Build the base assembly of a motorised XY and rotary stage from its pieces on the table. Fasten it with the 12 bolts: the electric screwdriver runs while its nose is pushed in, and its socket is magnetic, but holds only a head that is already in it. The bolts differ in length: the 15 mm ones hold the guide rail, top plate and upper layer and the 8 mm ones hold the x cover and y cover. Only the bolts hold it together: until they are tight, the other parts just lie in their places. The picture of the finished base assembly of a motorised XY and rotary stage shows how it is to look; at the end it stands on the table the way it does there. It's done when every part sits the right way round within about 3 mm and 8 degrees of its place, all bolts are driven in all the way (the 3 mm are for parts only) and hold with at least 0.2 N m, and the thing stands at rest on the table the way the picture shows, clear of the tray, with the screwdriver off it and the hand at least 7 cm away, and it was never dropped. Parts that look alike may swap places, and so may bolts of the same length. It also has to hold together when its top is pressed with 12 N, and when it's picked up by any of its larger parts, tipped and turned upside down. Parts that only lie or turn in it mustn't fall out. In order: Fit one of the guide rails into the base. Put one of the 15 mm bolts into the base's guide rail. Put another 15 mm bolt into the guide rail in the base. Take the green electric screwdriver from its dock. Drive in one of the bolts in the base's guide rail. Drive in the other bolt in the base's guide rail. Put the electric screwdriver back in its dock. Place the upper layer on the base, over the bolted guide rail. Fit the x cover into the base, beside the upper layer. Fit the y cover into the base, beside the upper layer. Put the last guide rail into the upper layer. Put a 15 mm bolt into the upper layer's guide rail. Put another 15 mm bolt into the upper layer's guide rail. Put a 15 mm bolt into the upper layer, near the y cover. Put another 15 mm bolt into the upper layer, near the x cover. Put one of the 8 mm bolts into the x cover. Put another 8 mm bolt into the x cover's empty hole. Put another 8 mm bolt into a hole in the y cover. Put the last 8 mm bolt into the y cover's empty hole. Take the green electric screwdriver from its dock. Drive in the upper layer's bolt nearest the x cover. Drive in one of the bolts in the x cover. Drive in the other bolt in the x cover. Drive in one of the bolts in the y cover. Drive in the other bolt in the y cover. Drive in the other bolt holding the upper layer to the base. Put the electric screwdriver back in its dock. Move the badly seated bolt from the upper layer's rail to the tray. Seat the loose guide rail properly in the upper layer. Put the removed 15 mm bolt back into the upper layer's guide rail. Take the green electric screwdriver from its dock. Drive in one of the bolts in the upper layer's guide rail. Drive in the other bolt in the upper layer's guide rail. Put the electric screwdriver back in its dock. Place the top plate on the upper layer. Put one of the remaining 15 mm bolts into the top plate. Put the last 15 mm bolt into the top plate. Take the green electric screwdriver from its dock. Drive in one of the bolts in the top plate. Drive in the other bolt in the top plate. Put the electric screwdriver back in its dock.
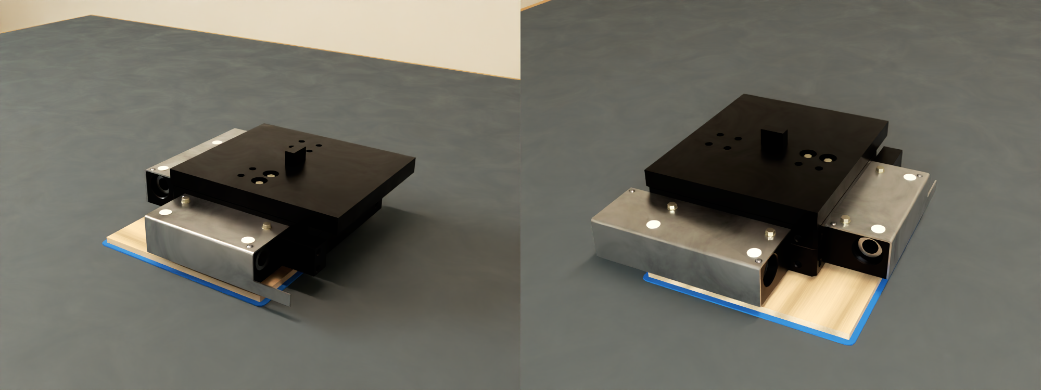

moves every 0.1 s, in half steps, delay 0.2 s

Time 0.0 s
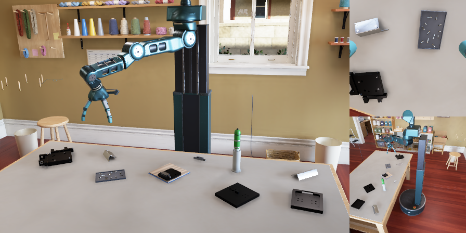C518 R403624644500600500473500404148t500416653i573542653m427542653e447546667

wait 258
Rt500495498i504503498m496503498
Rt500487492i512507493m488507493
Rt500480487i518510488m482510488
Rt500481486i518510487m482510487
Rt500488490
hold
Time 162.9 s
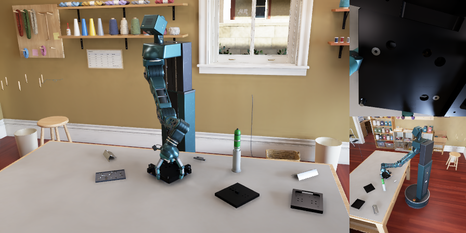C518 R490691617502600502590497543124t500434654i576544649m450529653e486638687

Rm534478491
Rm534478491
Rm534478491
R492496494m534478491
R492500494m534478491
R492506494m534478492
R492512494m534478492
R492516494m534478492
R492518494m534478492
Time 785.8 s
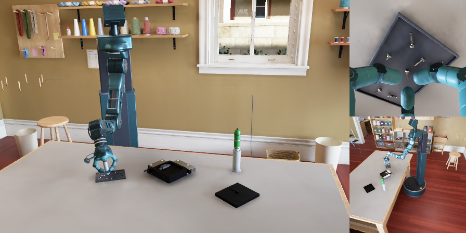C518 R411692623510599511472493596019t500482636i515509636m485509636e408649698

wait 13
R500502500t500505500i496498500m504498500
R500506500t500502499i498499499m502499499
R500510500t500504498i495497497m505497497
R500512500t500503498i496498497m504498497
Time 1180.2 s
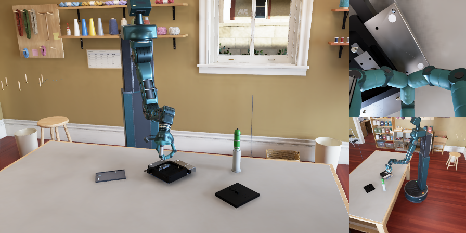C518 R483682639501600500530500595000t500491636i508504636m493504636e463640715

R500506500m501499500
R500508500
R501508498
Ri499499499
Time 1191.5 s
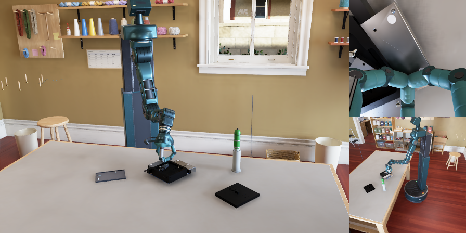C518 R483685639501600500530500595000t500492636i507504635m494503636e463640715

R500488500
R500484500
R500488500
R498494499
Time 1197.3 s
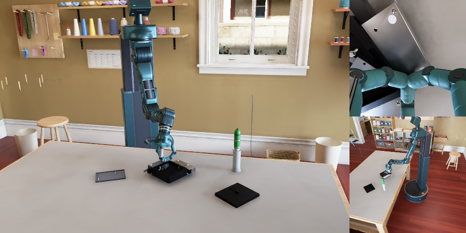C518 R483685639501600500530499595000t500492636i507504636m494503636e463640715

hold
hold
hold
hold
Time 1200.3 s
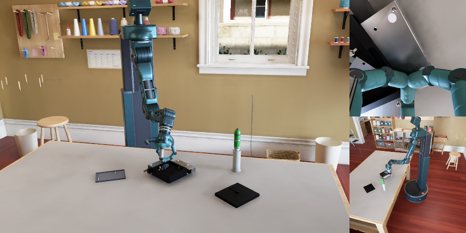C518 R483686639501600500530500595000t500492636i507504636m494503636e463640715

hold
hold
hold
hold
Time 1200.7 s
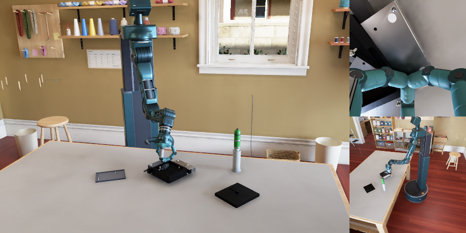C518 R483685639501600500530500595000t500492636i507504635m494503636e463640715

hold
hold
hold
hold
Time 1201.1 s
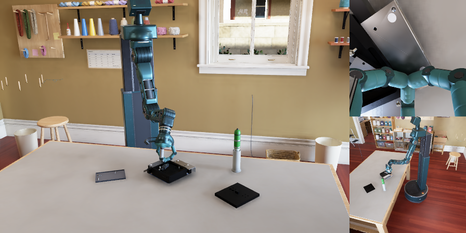C518 R483686639501600500530500595000t500492636i507504636m494503636e463640715

hold
R498500499
hold
hold
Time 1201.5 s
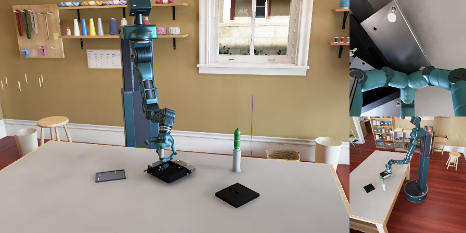C518 R483686639501600500530499595000t500492636i507504636m494503636e463640715

hold
hold
hold
hold
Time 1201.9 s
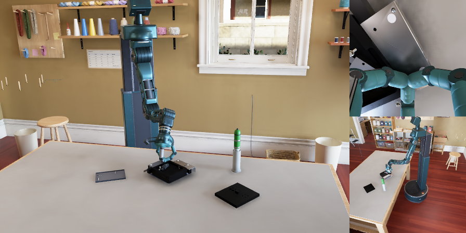C518 R483686639501600500530500595000t500492636i507504636m494503636e463640715

hold
hold
hold
hold
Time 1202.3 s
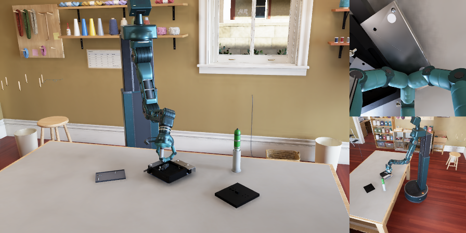C518 R483686639501600500530500595000t500492636i507504636m494503636e463640715

hold
hold
hold
hold
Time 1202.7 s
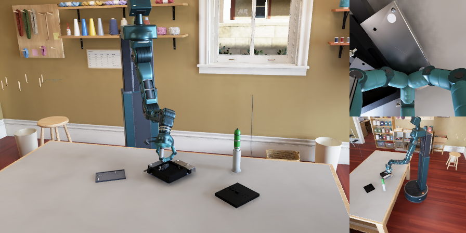C518 R483686639501600500530500595000t500492636i507504636m494503636e463640715

hold
hold
hold
hold
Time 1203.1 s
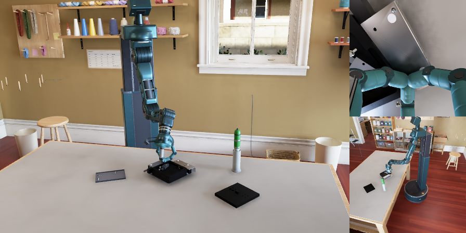C518 R483686639501600500530500595000t500492636i507504636m494503636e463640715

hold
hold
hold
hold
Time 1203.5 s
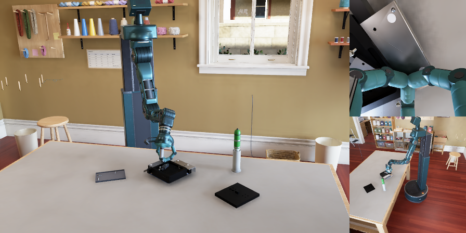C518 R483686639501600500530499595000t500492636i507504636m494503636e463640715

hold
hold
hold
hold
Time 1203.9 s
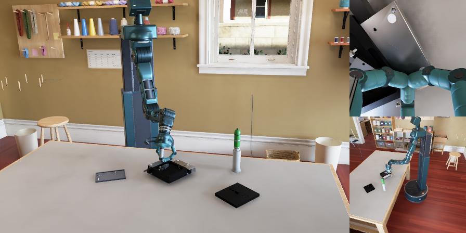C518 R483686639501600500530500595000t500492636i507504636m494503636e463640715

hold
hold
hold
hold
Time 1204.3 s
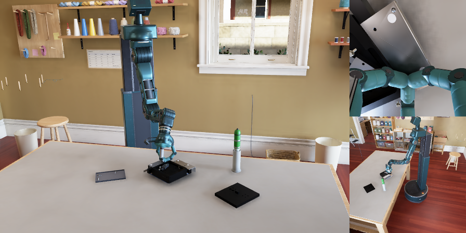C518 R483686639501600500530499595000t500492636i507504636m494503636e463640715

hold
hold
hold
hold
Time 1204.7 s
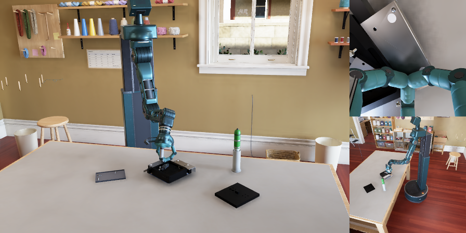C518 R483686639501600500530500595000t500492636i507504636m494503636e463640715

hold
hold
hold
hold
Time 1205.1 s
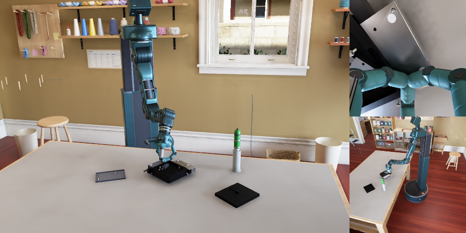C518 R483686639501600500530500595000t500492636i507504636m494503636e463640715

hold
hold
hold
Rm502499499
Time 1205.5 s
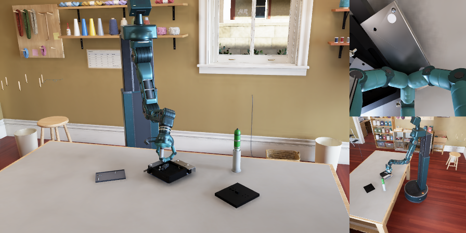C518 R483686639501600500530500595000t500492636i507504636m494504636e463640715

hold
hold
hold
hold
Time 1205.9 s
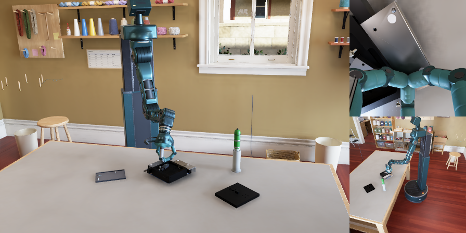C518 R483686639501600500530500595000t500492637i508504636m494504636e463640715

hold
hold
hold
R500500500
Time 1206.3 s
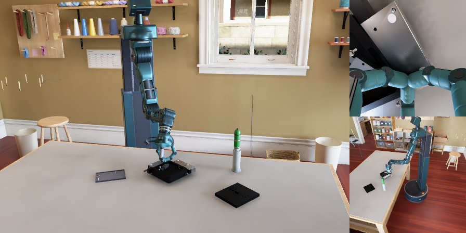C518 R483685639501600500530500595000t500492636i507504636m494503636e463640715

R500498500
R500494500
R500490500
R500490500
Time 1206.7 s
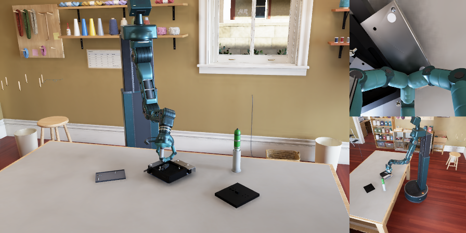C518 R483685639501600500530500595000t500492636i507504636m494503636e463640715

R500490500
R500490500
R500492500
hold
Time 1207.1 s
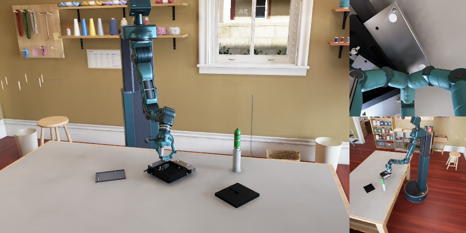C518 R483683639501600500530500595000t500492636i507504636m494503636e463639715

hold
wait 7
R500490500t500503498i497498498m503498497
R498472499499500502500i496498498m504498497
R479468495499504502500
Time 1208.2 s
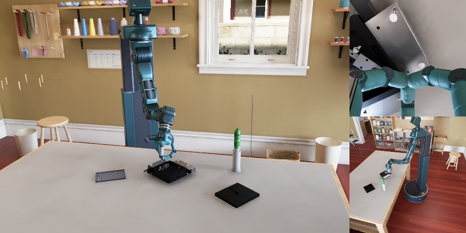C518 R483682639501600500530500595000t500492636i507504636m494503636e463639715

R448480487500510500500
R420498481500516500500
R406508477500520500500
R403516476502522501500
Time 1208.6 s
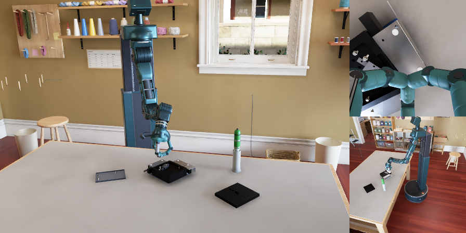C518 R477678637500600500535500594000t500492636i507504636m495503636e462639713

R403516476500522500500
R403514476499520502500
R403514476499520502500
R401514473499520502500
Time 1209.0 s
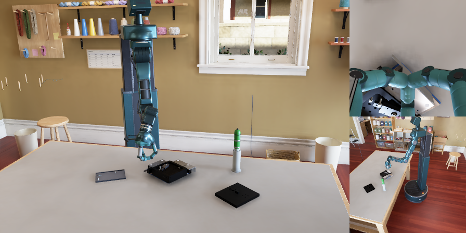C518 R457681632501600500549499587000t500492636i507504636m495503636e456639711

R401514473499522502500
R401514475499522502500
R400516477500520500500
R404516478498520499500
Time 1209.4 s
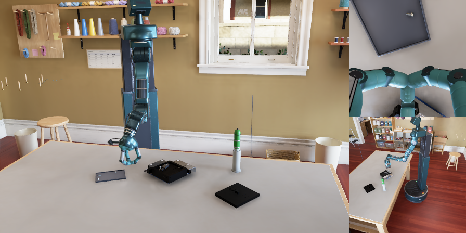C518 R436683627500600500561500579000t500492636i507504636m495503636e450637706

R410514478497518501500
R427518484499516502500
R451524488499510502500
R477532494499506502500
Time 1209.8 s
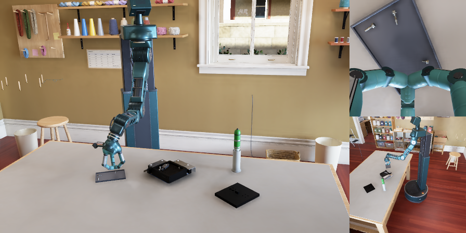C518 R417687622500600500571500570000t500492636i507504636m495503636e442633700

R492536499
R500526500
R500512500
hold
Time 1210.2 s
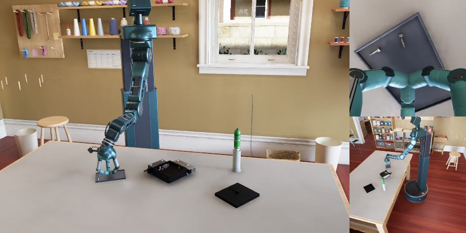C518 R412693621500600500574500568000t500492636i507504636m495503636e439631698

hold
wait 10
R500502500
R500504500
R500506500
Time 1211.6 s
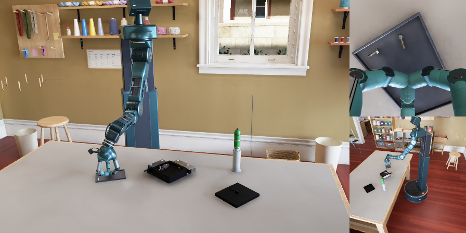C518 R412694621500600500574500568000t500492636i507504636m495503636e439631698

hold
hold
hold
hold
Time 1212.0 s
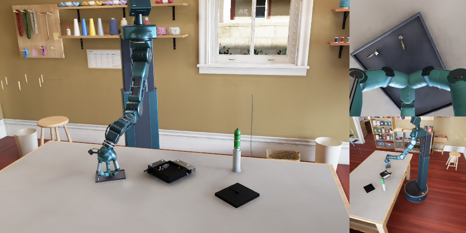C518 R412695621500600500574500568000t500492636i507504636m495503636e439631698

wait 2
Ri497498498m503498498
Rt500501499i499499499m501499499
Rt500499500i501500500m499500500
Ri501501500m499501500
Rt500498500i502501500m498501500
Rt500497500i503502500m497502500
Rt500494500i505503500m494504500
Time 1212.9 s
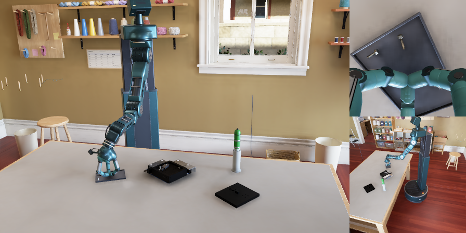C518 R412695621500600500574500568000t500492636i507504636m494503636e439631698

Ri504502501
hold
hold
Rt500498500i502501500m498501500
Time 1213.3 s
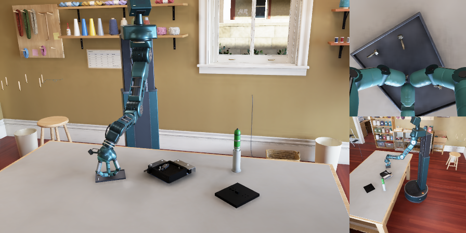C518 R412695621500600500574500568010t500486636i511507636m489506636e439631698

R500494500
R500488500t500498500i502501500m498501500
R500484500t500493500i506504500m494504500
R500484500t500493500i507504500
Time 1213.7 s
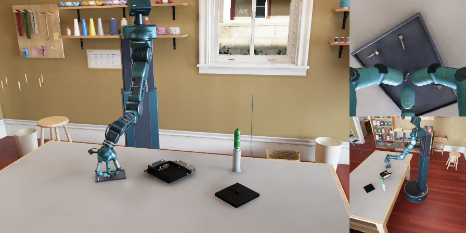C518 R412694621500600500574500568015t500484636i513508636m486508636e439631698

R500490500
R500496500
hold
hold
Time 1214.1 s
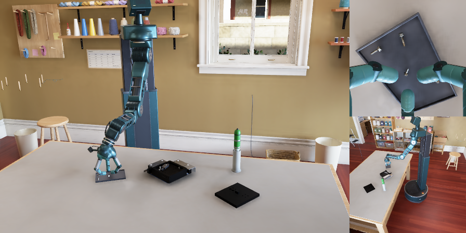C518 R412692621500600500574500568028t500477636i520511636m481511636e439631698

hold
Rm499500500
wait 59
Rt500501500
R494490498i499500500
R482476496497502501500
R464458488494502506500i499499499m501499499
R445448482492504510500t500504498i495497497m505497497
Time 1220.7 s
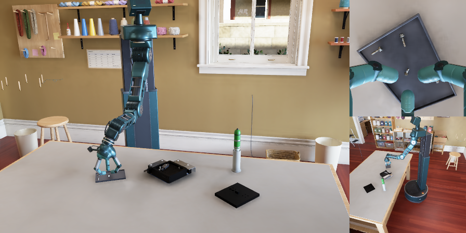C518 R411691621500600500574500568029t500477636i520512636m480512636e439631698

R430438476492506512500t500507496i491495495m510494495
R424434475490506511500t500511493i486492491m514492491
R426436475490506511500t500509495i488493493m512493493
R430440476492504512500t500507498i492495496
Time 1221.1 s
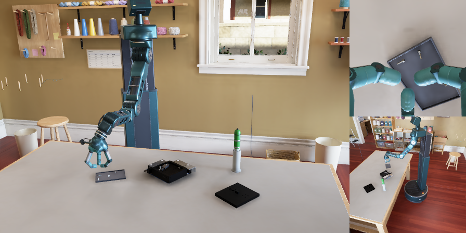C518 R400679617493600494576509565016t500483634i514508633m487508633e436629696

R443450481492504510500t500494506i508505507m491505508
R456462485494502506500i508505507
R477480492496502505500
R491492497
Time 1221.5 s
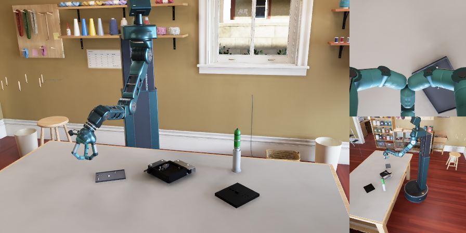C518 R386668612486598489577518562008t500486634i510506632m490506632e431624692

hold
R500500500
hold
hold
R504500499 B500500504
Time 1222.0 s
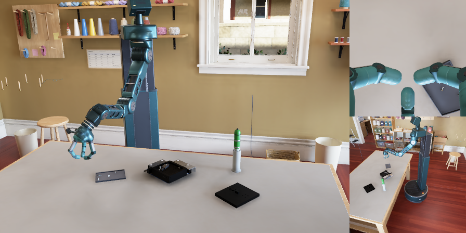C518 R384666611484598488577520561019t500482636i515509636m484509636e430623691

R512500496500498500500 B500500512
R527500490500494500500 B500500523
R541500487500492500500 B500500532
R550500485500492500500 B500500541
R551500486500492500500 B500500550
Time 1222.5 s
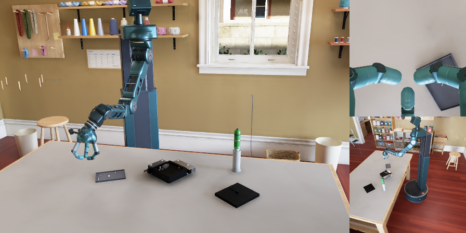C518 R391666609485598487574520565019t500482636i515509636m484509636e433623690

R550500489500490500500 B500500558
R547500494500492500500 B500500565
R543498496500492500500 B500500571
R539498497500494500500 B500500577
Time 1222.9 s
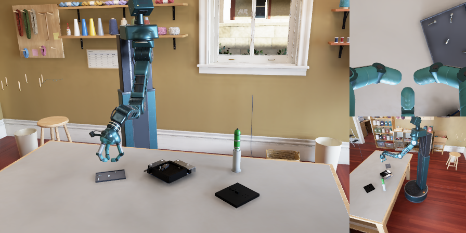C518 R423666601487598484560520578019t500482636i515509636m484509636e447624689

R533500501500494500500 B500500581
R528500503500494500500 B500500584
R523500504 B500500586
R516500504500498500500 B500500587
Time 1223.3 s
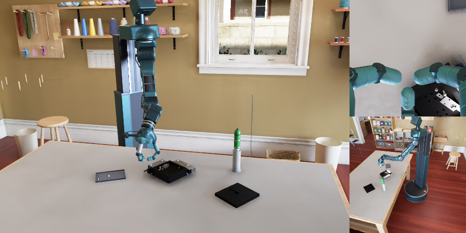C518 R466666601492598482538520590019t500482636i515509636m484509636e467624692

R508500503 B500500586
B500500585
R497498500 B500500583
R493500497 B500500579
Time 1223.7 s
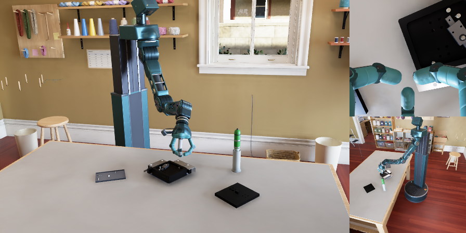C518 R509666613497598480512520597019t500482636i515509636m484509636e485624701

R487500493500502500500 B500500575
R481500489500504500500 B500500568
R476498484500506500500 B500500562
R473500478500506500500 B500500554
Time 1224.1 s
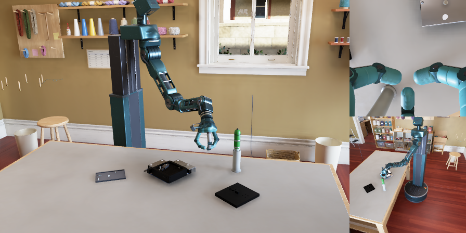C518 R541666631501598480490520597019t500482636i515509636m484509636e498624711

R469500474500506500500 B500500546
R467500472499506498500 B500500537
R464498470500508498500 B500500528
R462500467500510500500 B500500517
